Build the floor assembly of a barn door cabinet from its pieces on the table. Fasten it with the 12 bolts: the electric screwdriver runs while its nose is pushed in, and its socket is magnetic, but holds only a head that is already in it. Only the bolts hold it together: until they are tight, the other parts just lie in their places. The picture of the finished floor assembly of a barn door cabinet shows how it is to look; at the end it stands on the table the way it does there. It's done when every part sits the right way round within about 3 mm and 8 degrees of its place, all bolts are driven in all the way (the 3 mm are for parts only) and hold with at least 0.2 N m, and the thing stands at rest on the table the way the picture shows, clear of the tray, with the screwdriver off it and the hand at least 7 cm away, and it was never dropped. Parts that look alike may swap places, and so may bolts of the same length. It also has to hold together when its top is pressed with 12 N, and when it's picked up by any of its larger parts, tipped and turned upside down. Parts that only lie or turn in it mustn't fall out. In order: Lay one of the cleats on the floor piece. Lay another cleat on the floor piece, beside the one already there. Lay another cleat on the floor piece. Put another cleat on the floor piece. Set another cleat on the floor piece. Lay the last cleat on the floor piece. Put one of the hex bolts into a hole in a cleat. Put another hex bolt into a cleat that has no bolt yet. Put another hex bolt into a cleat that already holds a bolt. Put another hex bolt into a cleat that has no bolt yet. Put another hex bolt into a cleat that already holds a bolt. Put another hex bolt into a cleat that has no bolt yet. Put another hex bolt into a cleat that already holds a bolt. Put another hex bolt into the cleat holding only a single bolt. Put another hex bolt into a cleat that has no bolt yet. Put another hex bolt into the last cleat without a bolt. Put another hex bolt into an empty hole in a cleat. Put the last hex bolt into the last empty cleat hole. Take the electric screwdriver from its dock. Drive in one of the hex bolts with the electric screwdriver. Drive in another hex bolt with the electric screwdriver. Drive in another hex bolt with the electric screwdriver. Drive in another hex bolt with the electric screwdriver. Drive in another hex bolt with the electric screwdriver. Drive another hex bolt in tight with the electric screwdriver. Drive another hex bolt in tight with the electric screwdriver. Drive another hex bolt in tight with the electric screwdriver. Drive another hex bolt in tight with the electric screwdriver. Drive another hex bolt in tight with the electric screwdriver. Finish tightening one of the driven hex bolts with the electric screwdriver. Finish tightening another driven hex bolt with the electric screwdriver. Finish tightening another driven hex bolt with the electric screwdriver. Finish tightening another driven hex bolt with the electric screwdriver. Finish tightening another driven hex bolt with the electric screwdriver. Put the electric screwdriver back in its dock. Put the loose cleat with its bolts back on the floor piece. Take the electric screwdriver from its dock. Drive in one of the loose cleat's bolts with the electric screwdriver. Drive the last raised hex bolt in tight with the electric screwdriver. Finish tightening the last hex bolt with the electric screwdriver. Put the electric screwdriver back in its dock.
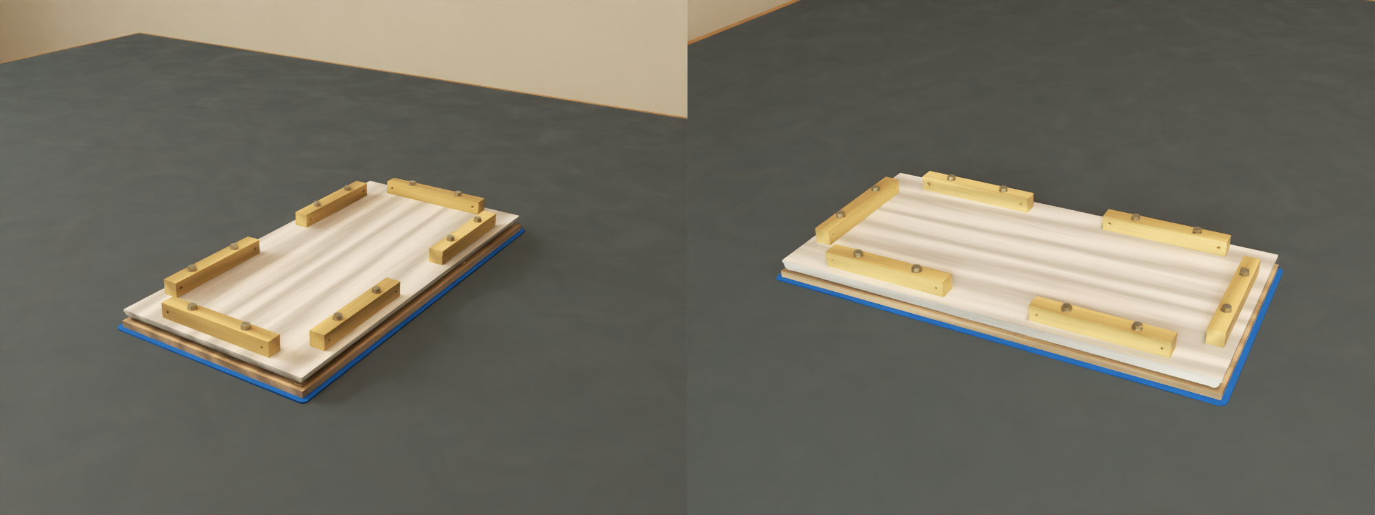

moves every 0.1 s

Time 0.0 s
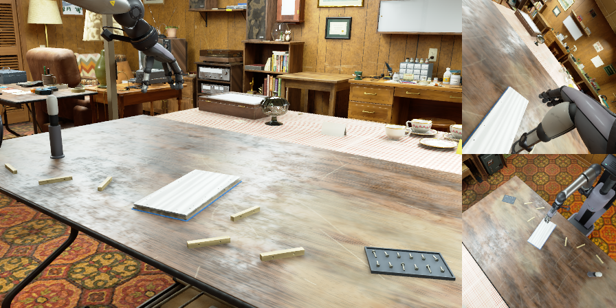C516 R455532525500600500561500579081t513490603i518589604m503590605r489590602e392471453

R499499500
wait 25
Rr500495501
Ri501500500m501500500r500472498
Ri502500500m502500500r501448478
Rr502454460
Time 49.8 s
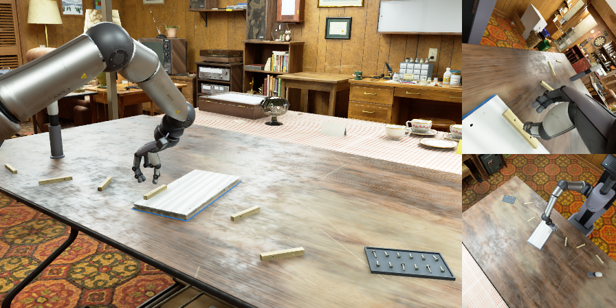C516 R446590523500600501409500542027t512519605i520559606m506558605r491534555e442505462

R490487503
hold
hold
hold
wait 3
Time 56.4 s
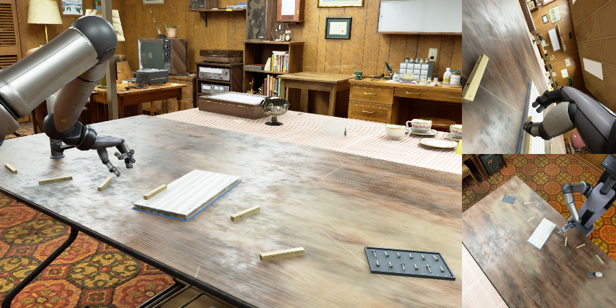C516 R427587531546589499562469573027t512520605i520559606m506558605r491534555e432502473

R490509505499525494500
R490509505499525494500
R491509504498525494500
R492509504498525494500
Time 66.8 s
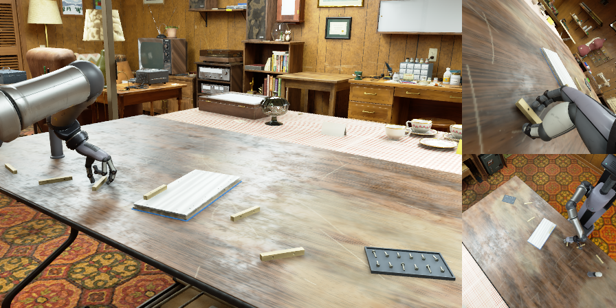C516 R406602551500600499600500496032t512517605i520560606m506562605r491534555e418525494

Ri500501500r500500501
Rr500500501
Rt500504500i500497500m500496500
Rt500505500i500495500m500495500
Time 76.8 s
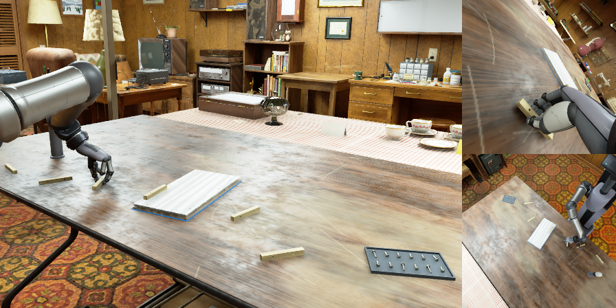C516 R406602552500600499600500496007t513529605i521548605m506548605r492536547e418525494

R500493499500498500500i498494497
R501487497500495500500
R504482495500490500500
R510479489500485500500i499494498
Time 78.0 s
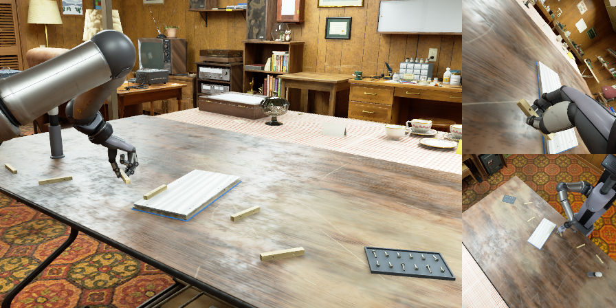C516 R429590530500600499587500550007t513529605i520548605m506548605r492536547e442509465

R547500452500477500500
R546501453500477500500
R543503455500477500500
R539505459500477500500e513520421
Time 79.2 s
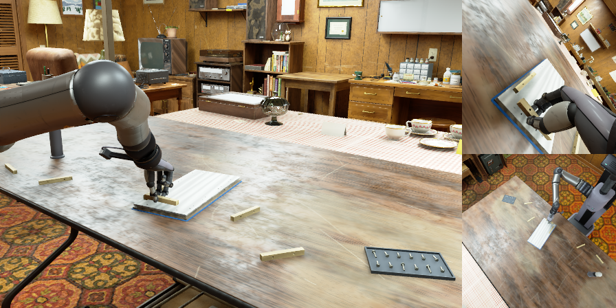C516 R455595503501600500542500591007t513529605i520548605m506548605r492536547e452519414

hold
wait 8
Rt500511496
hold
hold
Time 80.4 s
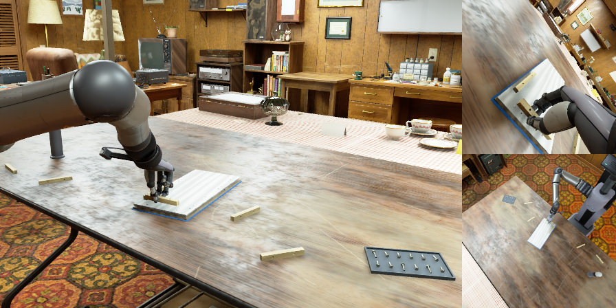C516 R456595503501600500542500591007t512529605i520548605m506548605r492536547e452519414

hold
Rt501512497
hold
hold
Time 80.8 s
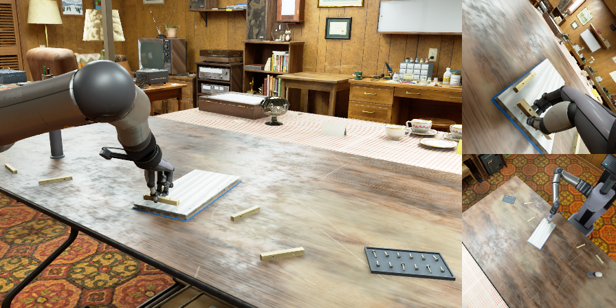C516 R456595503501600500542500591007t512529605i520548605m506548605r492536547e452519414

hold
hold
hold
R499500500t502512496
R499504500500499500500
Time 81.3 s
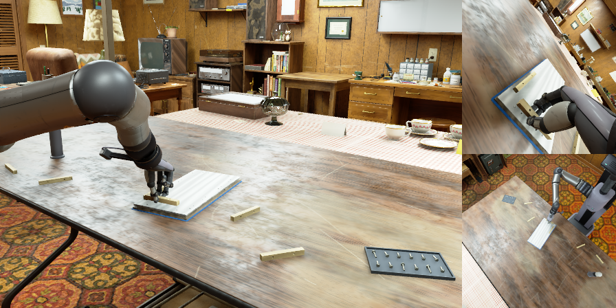C516 R456595503501600500542500591007t512529605i520548605m506548605r492536547e452519414

R499507499
R499509499500498500500
R499508500
R499506500
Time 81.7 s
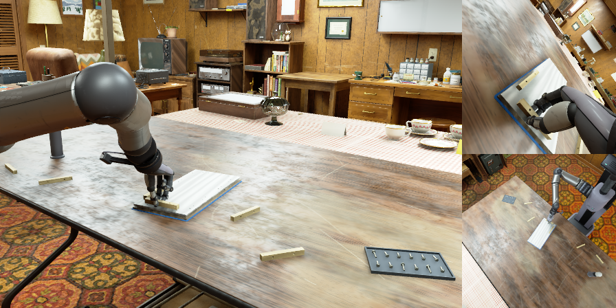C516 R455598503501600500541500591007t513529605i520548605m506548605r492536547e453520415

R499504500
hold
Rt501512496
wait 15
R500499501
R500499501500501500500
R500498500
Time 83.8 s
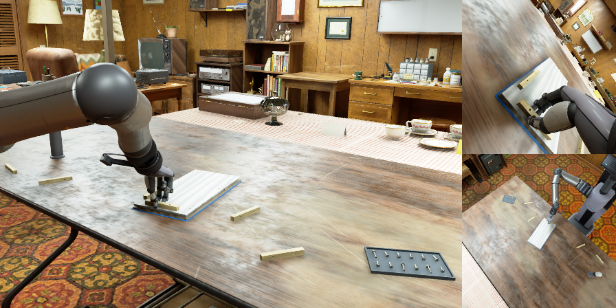C516 R455599503501600500541500591006t513529605i520548605m506548605r492536547e453520415

R500498500
R500498500500501500500
R500500500
R500501501
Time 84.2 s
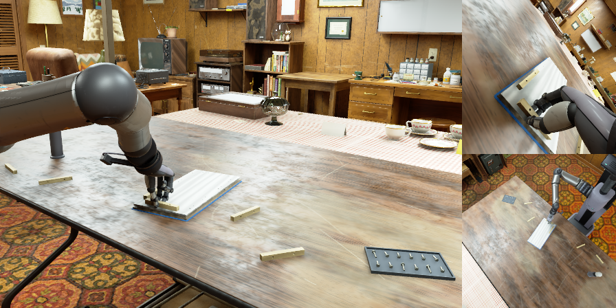C516 R456598503501600500541500591006t513529605i520548605m506548605r492536547e453520415

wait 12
Ri499495498
hold
hold
hold
hold
hold
R500500500
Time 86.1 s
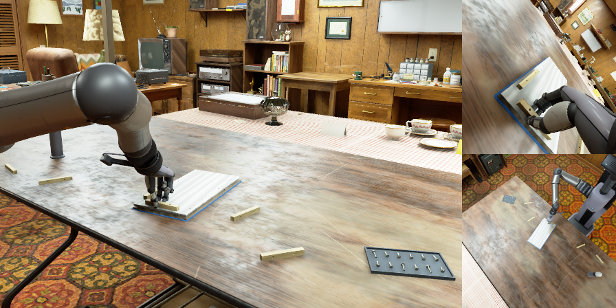C516 R456599503501600500542500591007t513529605i520548605m506548605r492536547e453520415

R500501500t500511497i499495499
Rt500505499i500498500m500498499
Rt500499500i500501500m500501500
Rt500498500i500502500m500502500
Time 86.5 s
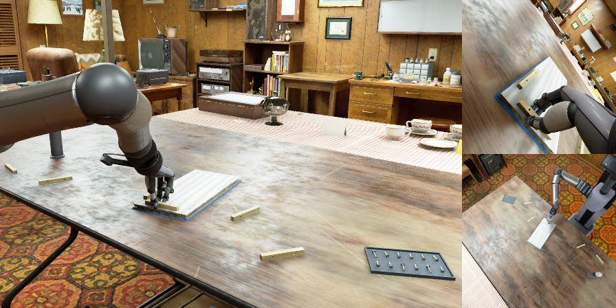C516 R456599503501600500542500591009t513528605i520549605m506549605r492536547e453520415

Rt500497500i500503500m500503500
Rt500496500i500504500m500504500
Rt500491499i500510500m500510500r500499503
Rt500493499i500512500m500510500r500498505
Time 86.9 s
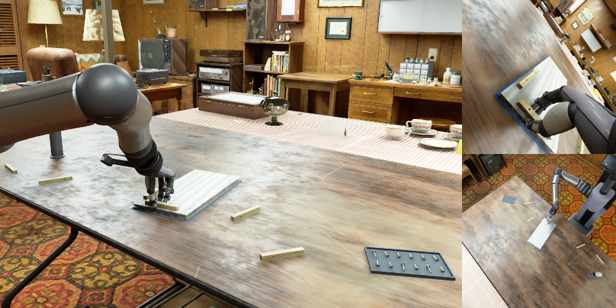C516 R456599503501600500542500591017t513523605i520553605m506553605r492536547e453520415

Rt500496499i500511500m499509500r500498506
Ri499508500r500499505
hold
R499497501r500500502
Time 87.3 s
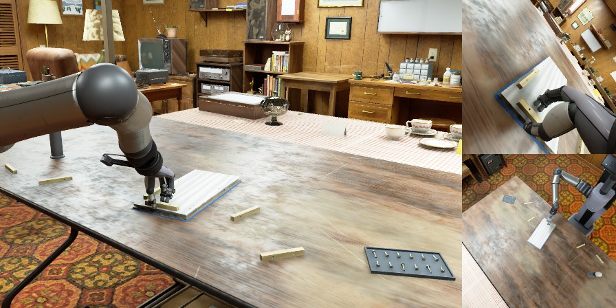C516 R456599503501600500542500591031t513519604i519564605m505562605r492534554e453520415

R499492502i500501500
R501483506t500501500i501498500m500498500r500500501e498494500
R503474511i501495500m500497500
R505470515i500494500
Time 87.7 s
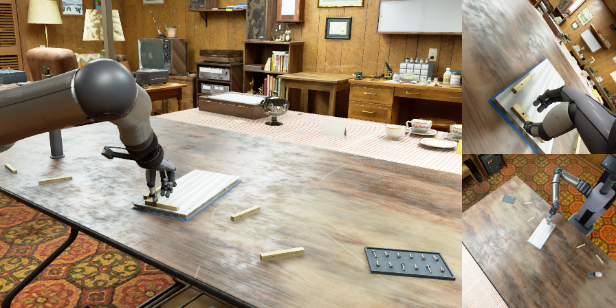C516 R456594504501600500542500591028t513520604i520561605m505560605r492534555e452518415

R506471517
R505479513
hold
hold
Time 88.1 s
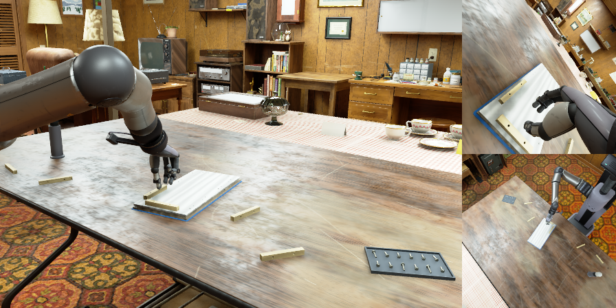C516 R458588508501600500542500591026t513520604i520558605m505559605r492534555e452514418

hold
R499499501
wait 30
R498497501500499499500
R496495503501496497500
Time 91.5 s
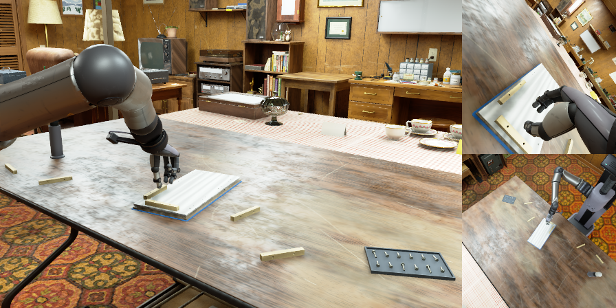C516 R458588508501600500542500591026t513520604i520558605m505559605r492534555e451513418

R489490508502492495500
R482486514504488492500
R472484522505485490500
R463485529505483489500e500491522
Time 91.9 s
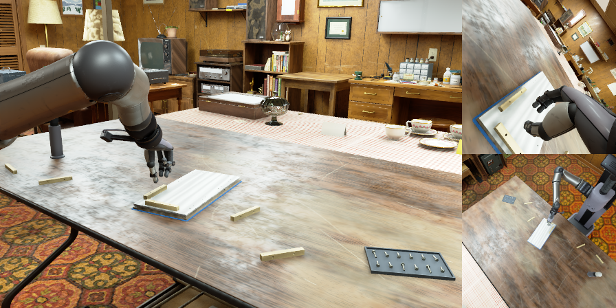C516 R454584512508600504532494595026t513520604i520558605m505559605r492534555e451511420

R455488535506483490500
R451492539506483491500
R448496542506484492500
R447499543506485492500
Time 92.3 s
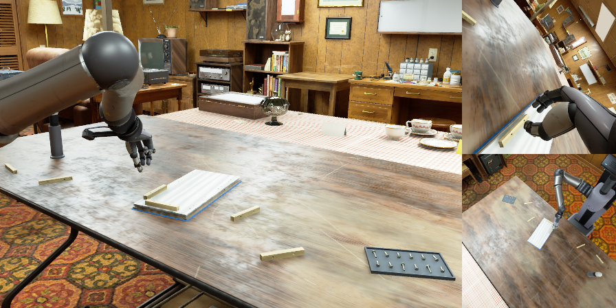C516 R443581522516598510515487598026t513520604i520558605m505559605r492534555e451508431

R446501543506485493500e497503551
R447502542507486494500
R447503541507486495500
R447505540507487495500
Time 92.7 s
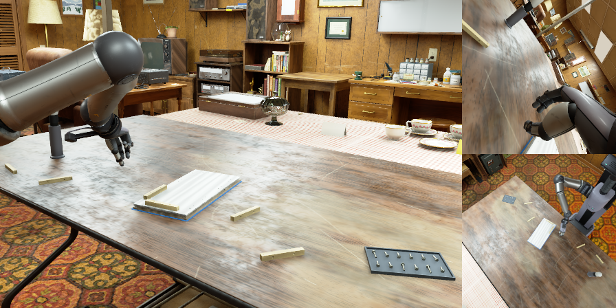C516 R425582537522595520497480598026t513520604i520558605m505559605r492534555e449509447

R446507539507487494500
R446507539507487494500e485515550
R447508540507486495500
R447509540507485495500
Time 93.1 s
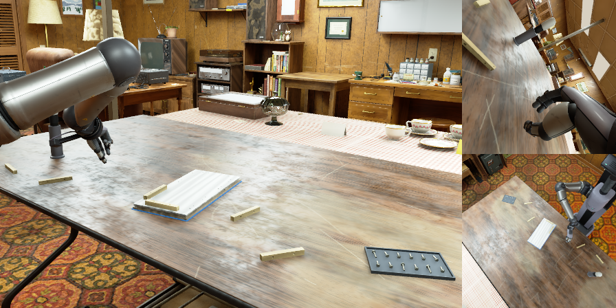C516 R409584550524592530482474595026t513520604i520558605m505559605r492534555e445513464

R447511541508485495500
R446513541508484495500e476525544
R448515540509483495500
R452517537510481495500
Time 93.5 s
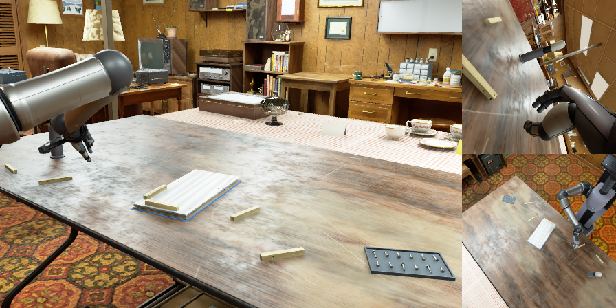C516 R395587562524589540467469589026t513520604i520558605m505559605r492534555e437519478

R460518531511480495500
R469518525511480495500
R479516517509483496500
R487512510507487497500
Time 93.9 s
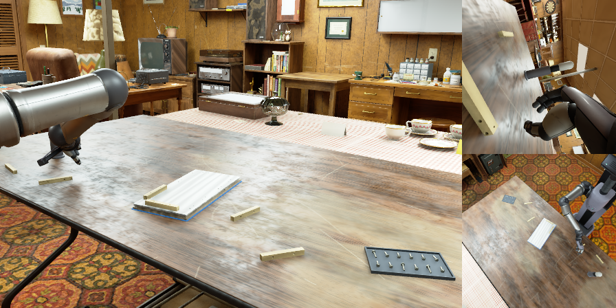C516 R382593573518582555446462575026t513520604i520558605m505559605r492534555e433529485

R493508504505491498500
hold
hold
R500500500
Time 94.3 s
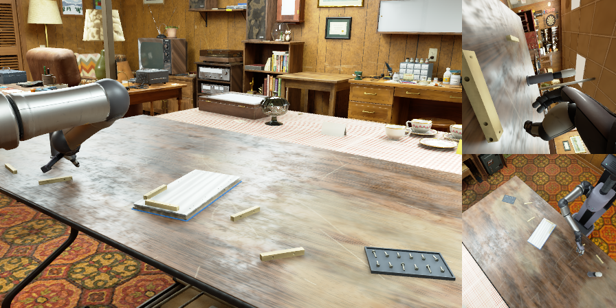C516 R380595575515579559439460569026t513520604i520558605m505559605r492534555e434534485

hold
hold
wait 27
R499499499499500500500t500495500i500505500m501504500
R498500494496501501500t500488500i500512500m501511500
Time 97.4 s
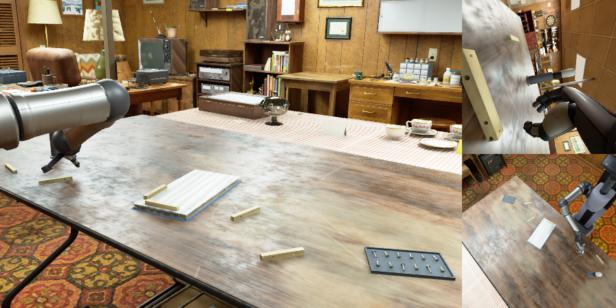C516 R380595575515579559440460569031t513518604i520561605m505561605r492534555e434534485

R497500488491502503500e498485500
R495501481485503505500
R494502476480503506500
R493502473478503506500
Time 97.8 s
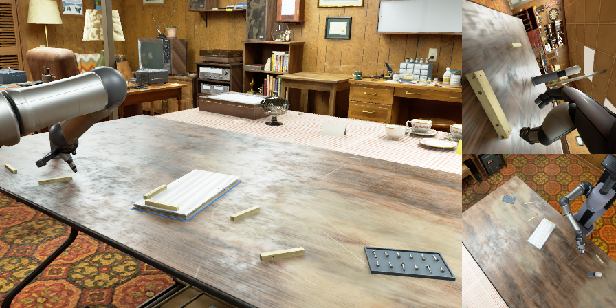C516 R379596568512588546443468576049t513509604i520570605m506570605r492534555e433527485

R493502471476503506500
R493502471475502506500
R494502471475501506500
R494503472475501506500
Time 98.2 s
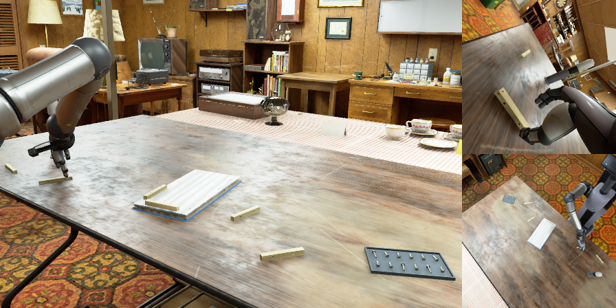C516 R376597559506598521446485583049t513508604i520570605m506570605r492534555e425512486

R494504473476500506500
R496508479481500504500
R498512486488500503500
R501511490
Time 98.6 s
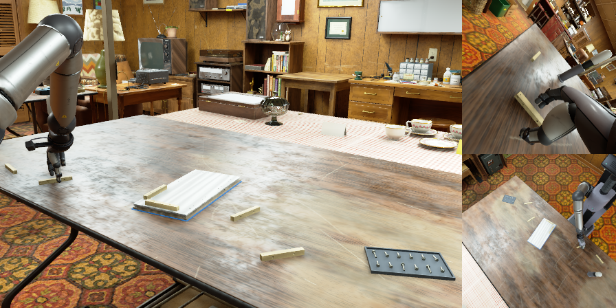C516 R375600551501600502446499584049t513508604i520570605m506570605r492534555e411501487

R504507491
R505501489499500500500
R505497488
R504493490
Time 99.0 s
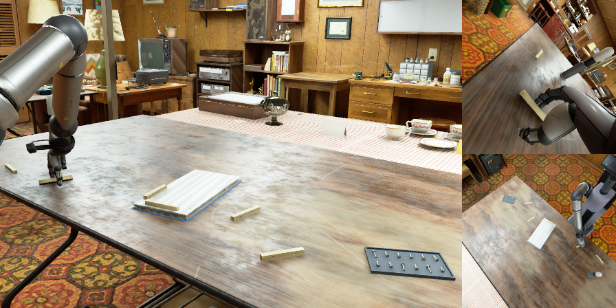C516 R376601548500600501447500585049t513508604i520570605m506570605r492534555e413502486

R502491495
R497492505i500500501
R492495514
R491498515
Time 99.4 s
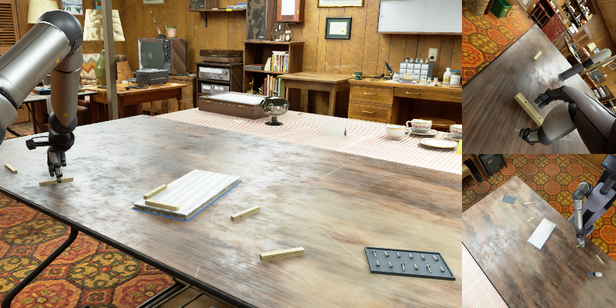C516 R376599550500600501446500584050t513508604i520571606m506570605r492534555e411499486

hold
hold
hold
hold
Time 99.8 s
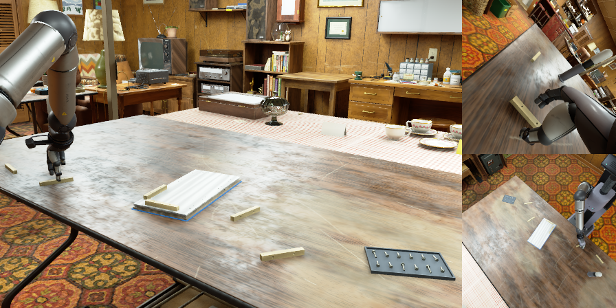C516 R375599552501600501447500585050t513508604i520571606m506570605r492534555e407499487

hold
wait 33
R499500500t500506500i500496499m500494500
R498502500i500490499m500490500
R497504499i500496500m500495501
